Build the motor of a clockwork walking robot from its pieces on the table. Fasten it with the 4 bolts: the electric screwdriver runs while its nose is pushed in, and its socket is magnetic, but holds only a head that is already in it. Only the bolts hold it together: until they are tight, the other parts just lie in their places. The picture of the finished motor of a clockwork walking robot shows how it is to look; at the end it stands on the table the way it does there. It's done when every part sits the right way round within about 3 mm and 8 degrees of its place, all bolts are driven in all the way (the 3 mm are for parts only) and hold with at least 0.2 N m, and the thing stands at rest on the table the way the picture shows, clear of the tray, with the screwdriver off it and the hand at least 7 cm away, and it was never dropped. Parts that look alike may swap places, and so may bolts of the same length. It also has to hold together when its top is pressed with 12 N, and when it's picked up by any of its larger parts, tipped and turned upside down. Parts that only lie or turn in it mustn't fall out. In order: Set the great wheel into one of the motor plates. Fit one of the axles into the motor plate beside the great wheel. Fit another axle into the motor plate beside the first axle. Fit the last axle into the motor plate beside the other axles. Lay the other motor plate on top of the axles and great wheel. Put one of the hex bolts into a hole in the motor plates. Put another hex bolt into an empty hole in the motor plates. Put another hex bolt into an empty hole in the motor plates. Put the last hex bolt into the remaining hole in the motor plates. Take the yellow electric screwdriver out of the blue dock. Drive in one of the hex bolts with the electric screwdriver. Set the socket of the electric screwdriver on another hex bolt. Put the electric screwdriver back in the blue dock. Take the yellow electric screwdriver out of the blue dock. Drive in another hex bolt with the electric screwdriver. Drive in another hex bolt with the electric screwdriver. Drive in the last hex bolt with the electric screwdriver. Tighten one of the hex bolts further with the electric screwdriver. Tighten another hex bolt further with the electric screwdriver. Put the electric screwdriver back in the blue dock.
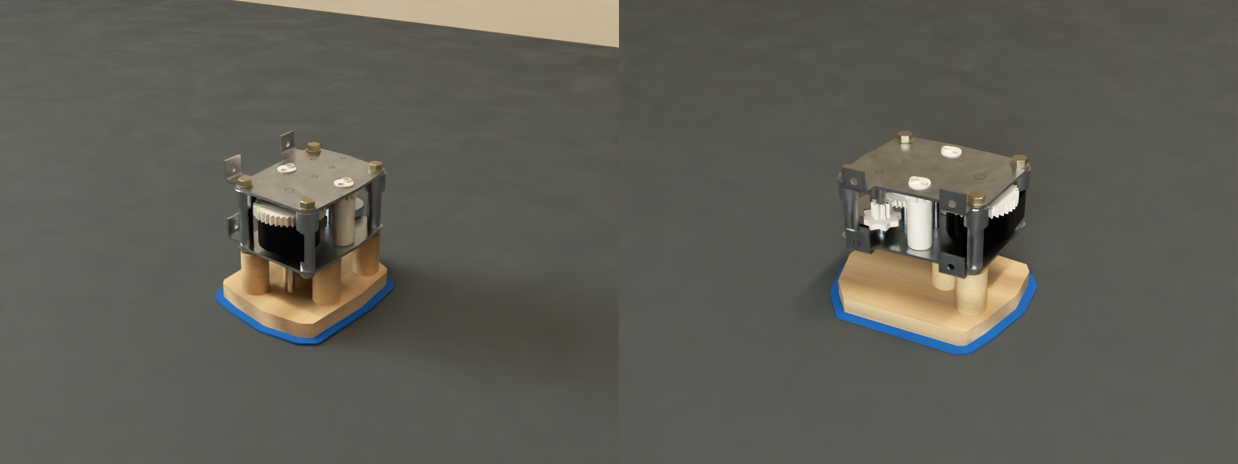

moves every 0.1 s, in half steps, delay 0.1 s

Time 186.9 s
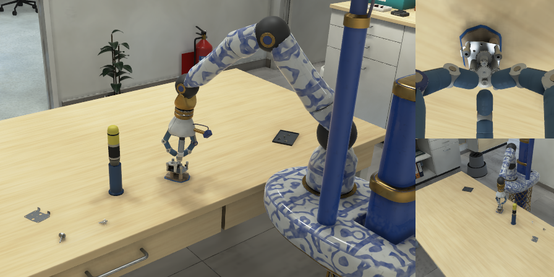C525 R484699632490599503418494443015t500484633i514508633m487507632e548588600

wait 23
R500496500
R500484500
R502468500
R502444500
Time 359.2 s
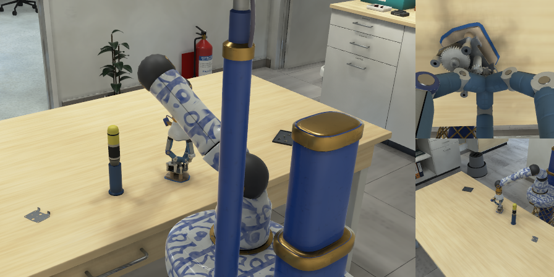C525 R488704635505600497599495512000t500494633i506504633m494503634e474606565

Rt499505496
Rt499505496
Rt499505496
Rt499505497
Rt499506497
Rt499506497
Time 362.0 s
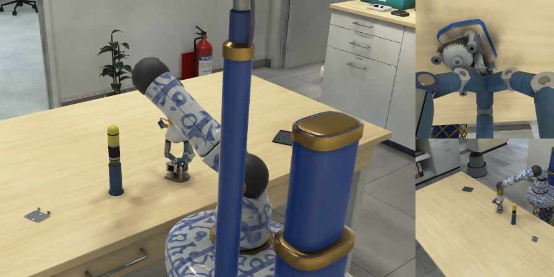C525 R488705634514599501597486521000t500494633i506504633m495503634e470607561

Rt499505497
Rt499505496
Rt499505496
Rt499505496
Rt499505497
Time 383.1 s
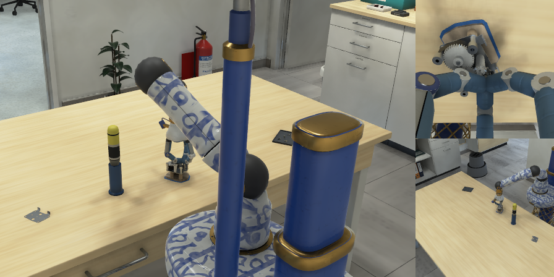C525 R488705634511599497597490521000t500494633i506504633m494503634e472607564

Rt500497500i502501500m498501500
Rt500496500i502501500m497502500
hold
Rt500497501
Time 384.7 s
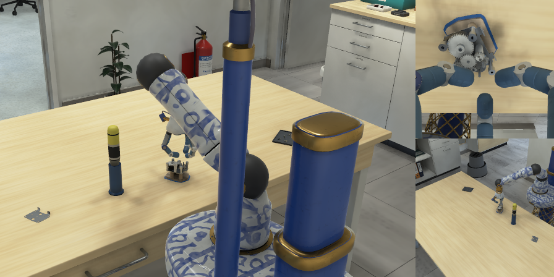C525 R488699634511599497597490521028t500477633i519511633m481511633e473604562

hold
hold
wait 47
Re516486503
R500500498e541468511
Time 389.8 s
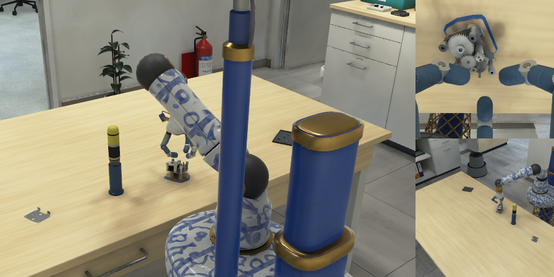C525 R488699634511599497597490521034t500475633i521513633m478513633e473604562

Re556458516
Re559462519
Re559468521
Re559474521
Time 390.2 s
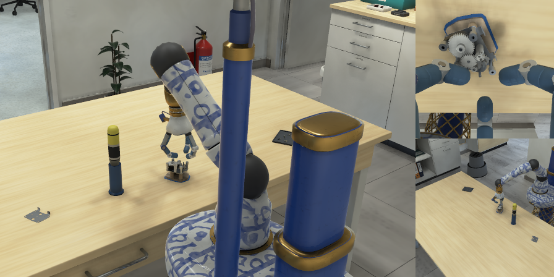C525 R488699634511599496597490521034t500475633i521513633m478513633e483597565

Re559478521
Re555482520
Re554486522
Re553490522
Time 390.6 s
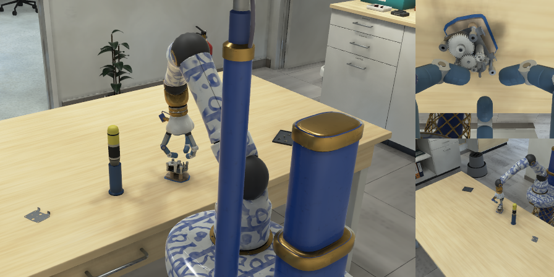C525 R488699634511599497597490521034t500475633i521513633m478513633e496592570

Re549494519
R500498500
hold
hold
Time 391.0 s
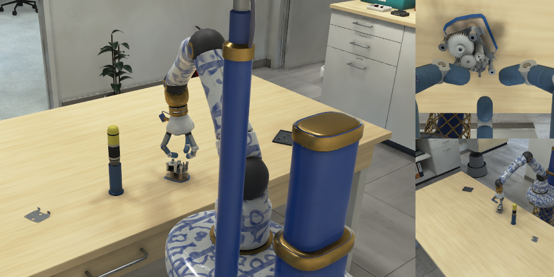C525 R488699634511599497597490521034t500475633i521513633m478513633e505591573

hold
hold
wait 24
R498496498
R497490493
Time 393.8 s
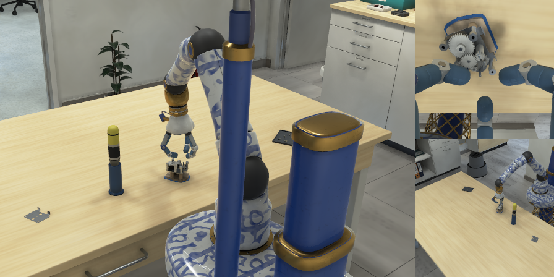C525 R488699634511599496597490521034t500475633i521513633m478513633e505591573

R491488476
R481492449500498500500
R472496424500496502500
R469498409
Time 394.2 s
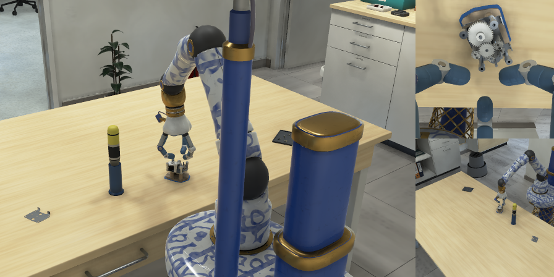C525 R485697626511599497597490522034t500475633i521513633m478513633e505588569

R466498404500498502500
R464498402500498502500
R467498400500496502500
R467500400
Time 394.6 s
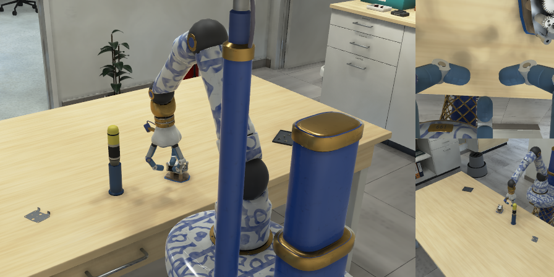C525 R478697605509600498597492524034t500475633i521513633m478513633e505581557

R462502402498496502500
R458502405497496503500
R452500410499498504500t500498500i502501500m498501500
R443502416499498504500
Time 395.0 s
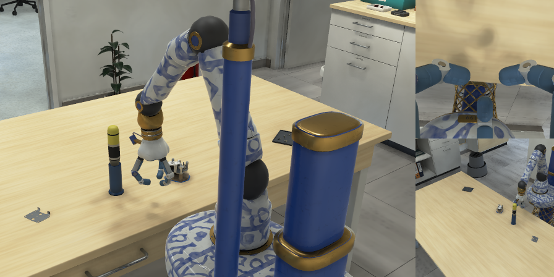C525 R469697584507600498596493527034t500475633i521513633m478513633e506577547

R432504428499496504500e482502488
R420504437
R410504452500496502500t500498500i502501500m498501500
R403504466499496504500
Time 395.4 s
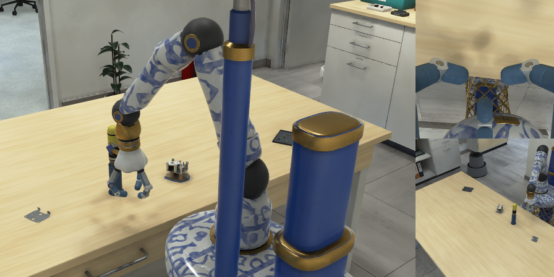C525 R454698570506600499596495529038t500473633i523514633m476514633e502577543

R398506482499496504500t500497500i504502500m497502500
R399508494499496504500
R397508504499496504500t500496501i504502501m497502501
R397508510501498504500
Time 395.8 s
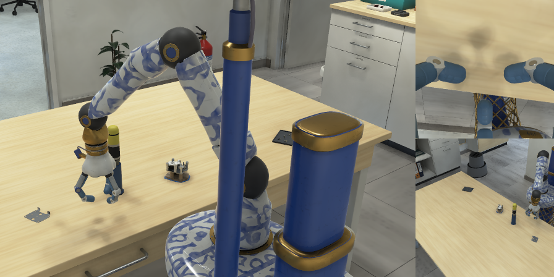C525 R432699566505600499595496532045t500470633i527515633m474515633e489583544

R397508510501498504500t500497501i503502502m497502502
R399508511501496504500t500497502i502501502m497501502
R399508511501496504500t500496505i503502504m496502504
R395508512501496504500e443566516
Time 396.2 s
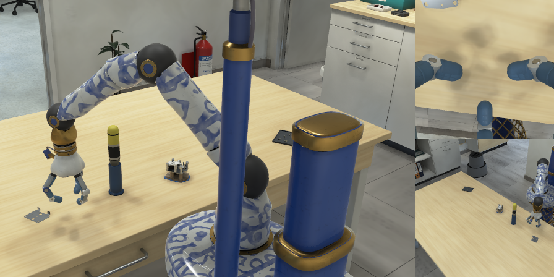C525 R410701568503600499594497534052t500466635i530517635m470517635e475594547

R401508513t500497504i504502505m496502505
R411506513501498504500
R430504509
R456502507501498504500
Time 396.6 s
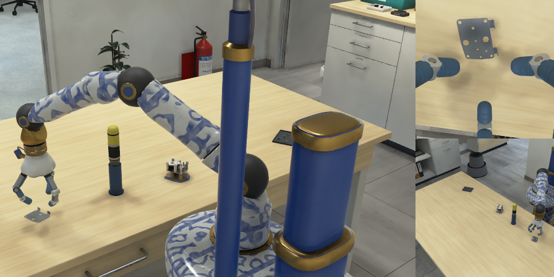C525 R389702570502600499593498536061t500462640i534520641m466519640e463609549

R476502507
hold
Rt500499501
hold
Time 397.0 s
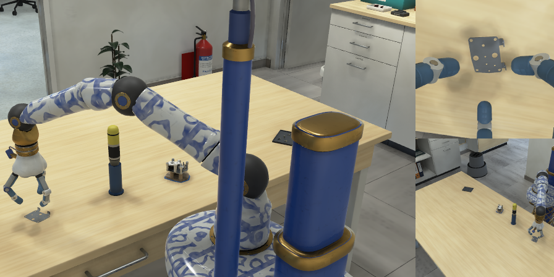C525 R385703571501600500593499537062t500462640i534520641m466519641e459615550

hold
hold
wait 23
R500498500500498500500
R500498500500490500500
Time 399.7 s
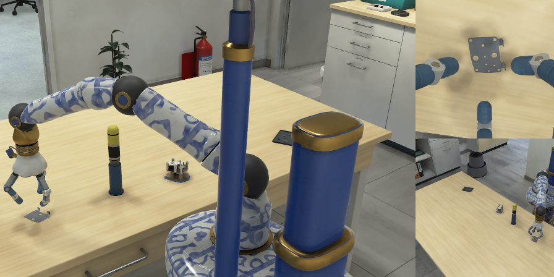C525 R385703571500600500593500537062t500461641i534520641m466519641e459615550

R500500500500480500500
R500500500500466500500
R500500500500452500500
R500500500500440500500
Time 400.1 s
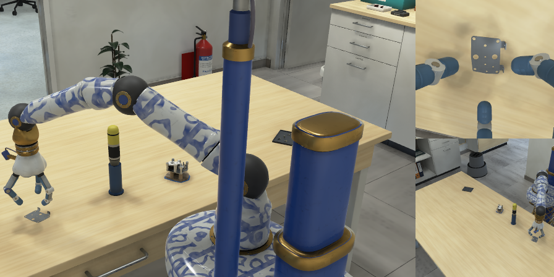C525 R385703571500600500584500554062t500461641i534520641m466519641e459615550

R500498500500434500500
R498498498500434500500
R498500500500434500500
R500500500500432500500
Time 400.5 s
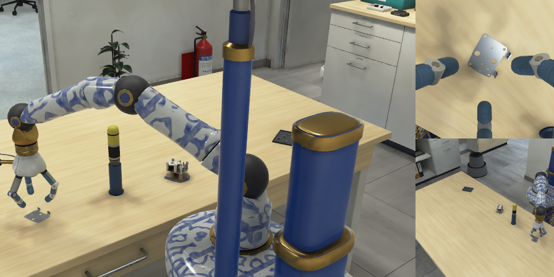C525 R384703570500600500549500587062t500461641i534520641m466519641e460616552

R500500500498432500500
R498500500500434500500
R498500500500434500500
R500498498500434500500
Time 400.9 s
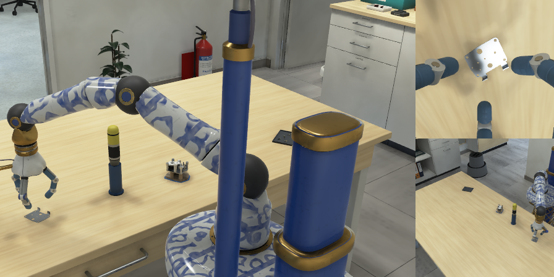C525 R384703570501600500500500600062t500461641i534520641m466519641e460617555

R500498500498434500500e504506519
R500500500498432500500
R500500500500432500500
R500500500500434500500
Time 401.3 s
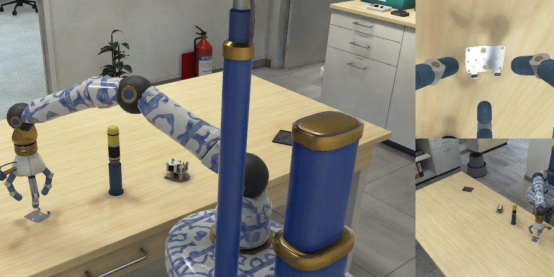C525 R384703570501600500451501587062t500461641i534520641m466519641e461618558

R500500498500434500500
R500500500500432500500
R498500500500432500500
R498500500500434500500
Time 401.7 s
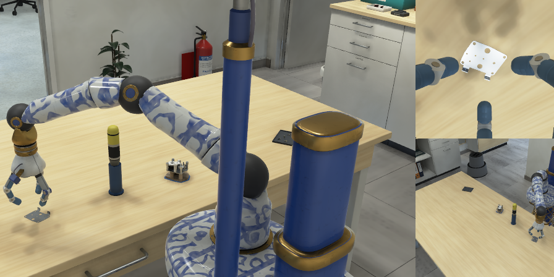C525 R384703570501600500415501552062t500461641i534520641m466519641e462618560

R500500500500434500500
R500500498500432500500
R500500500500432500500
R500500500500434500500e503512513
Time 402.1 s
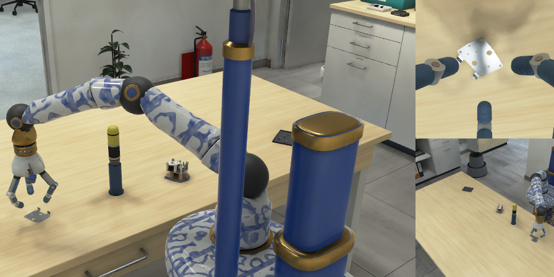C525 R384703569501600500400501505062t500461641i534520641m466519641e462619561

R500500498500434500500
R500502500500434500500
R498500498500432500500
R498502500500434500500
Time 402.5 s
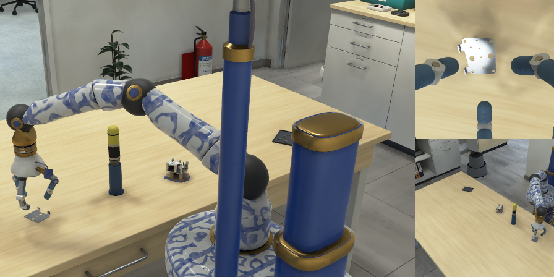C525 R384703569500600500410501456062t500461641i534520641m466519641e463621564

R500504500500434500500
R500506500500436500500
R500518500500448500500
R500540500500472500500
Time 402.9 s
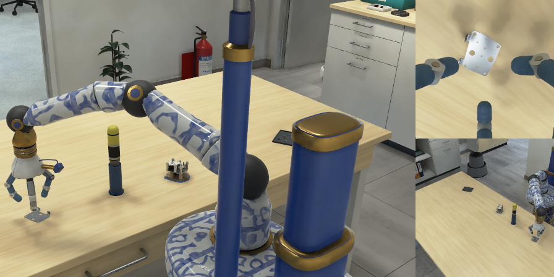C525 R384704569500600500441500419062t500461641i534520641m466519641e463623565

R500554498500490500500
R498544500
R500526500
R500512500
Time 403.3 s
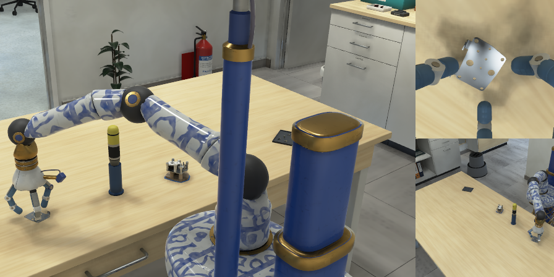C525 R383714569501600500448501415062t500461641i534520641m466519641e461628566

hold
hold
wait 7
R500502500
R500504500
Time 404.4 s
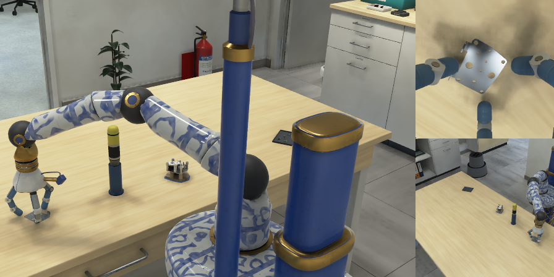C525 R383715569500600500448501415062t500461641i534520641m466519641e461628567

R500508500
R502510500
R502508500
R500506500t500502498i498499498m502499498
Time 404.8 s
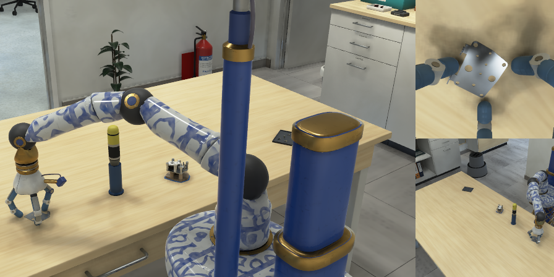C525 R384716569500600500448501415062t500461641i534520641m466519641e461629567

R500506500t500503499i496497499m504498499
R500508500t500503499m505498499
R500508502i496498500
R500510500
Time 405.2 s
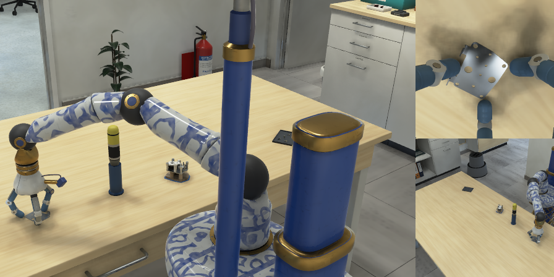C525 R384717569500600500448500415057t500463640i533519640m469518640e461629567

R500512500
R500514500t500502499m501499499
Ri497498499
R500516500
Rt500502499i497498499
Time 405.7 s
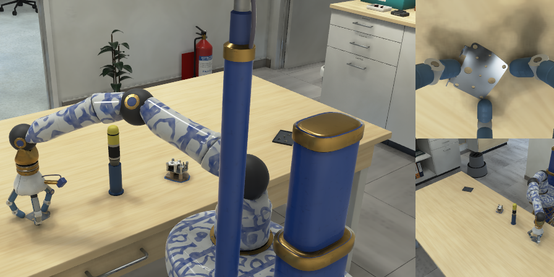C525 R384717569500600500448501415056t500464638i532519638m470517638e461630567

Rm501499499
hold
Rt500502499i497498499
Rm501499499
Rt500502499
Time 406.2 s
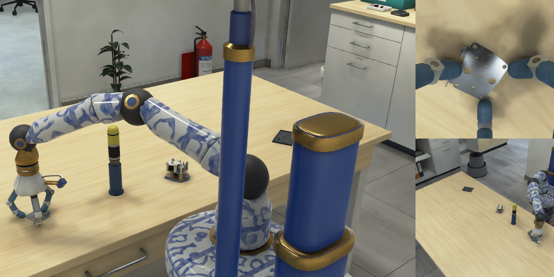C525 R384717569500600501448501415053t500465637i530517637m471517637e461630567

Rm502499499
Ri498499499
Rt500502499m502499499
hold
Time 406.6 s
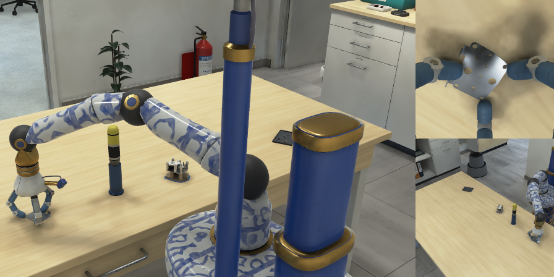C525 R384718569500600500448501415050t500466636i529517636m472516636e461630567

Ri498499499m502499499
Rt500502499
Rm502499499
hold
Ri498499499m502499499
hold
R500502500t500503499
R500500500m502498499
R500496500
R500490498e503500505
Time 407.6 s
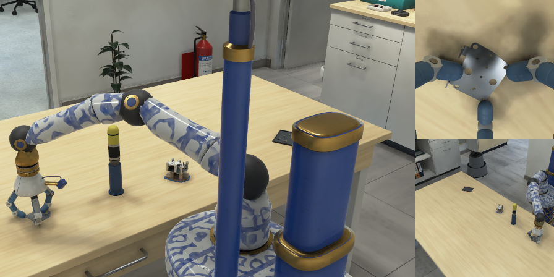C525 R384718569500600501448501415050t500467635i528517634m472517635e461630567

R500488498
R500492500i498498499
hold
R500498500
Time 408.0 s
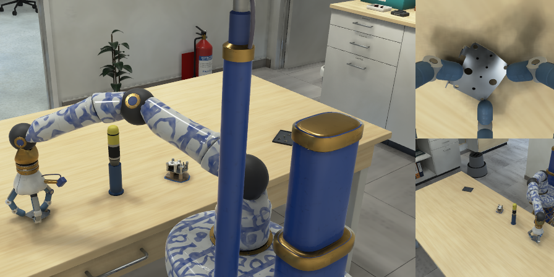C525 R384716569500600500448501415050t500467635i528517634m472517635e461630567

hold
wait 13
R502496500
R502490500
R500478500
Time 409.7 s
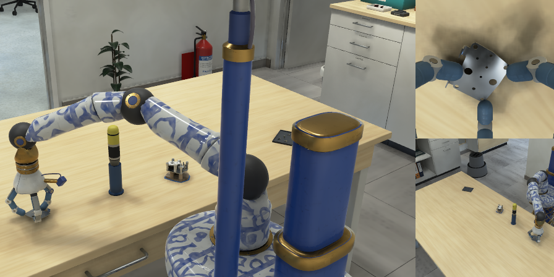C525 R384716569500600500448501415050t500467635i528517634m472516635e461629567

R500464500
R500448500
R502434500
R521434505
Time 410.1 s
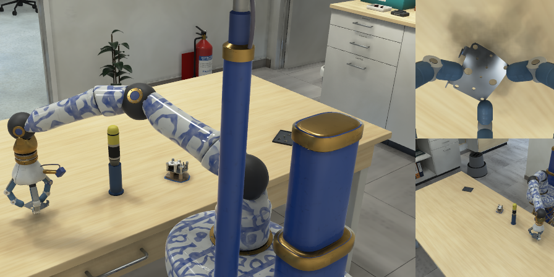C525 R384707569500600500448501415050t500467635i528517634m472516635e462626567

R555448510
R581466512
R595484513500498498500
R603494517e579438530
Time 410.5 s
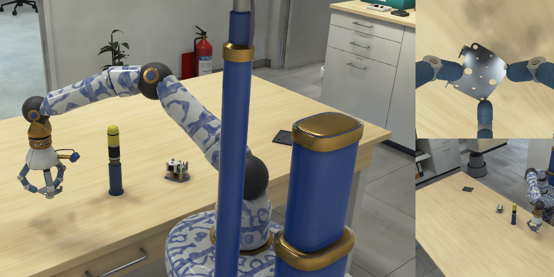C525 R396697571500600501448501415049t500467635i528517634m472516635e472613570

R605498517500498498500
R605500517500496498500
R605500515
R606500519498498498500
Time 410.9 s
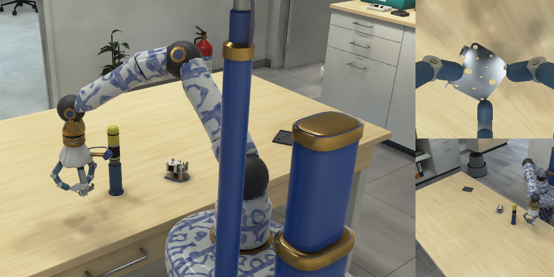C525 R419697575500600502450502413049t500467635i528517634m472516635e490599574

R603500525498498498500
R601500533498498498500
R597500542500496498500
R592500549e570482499
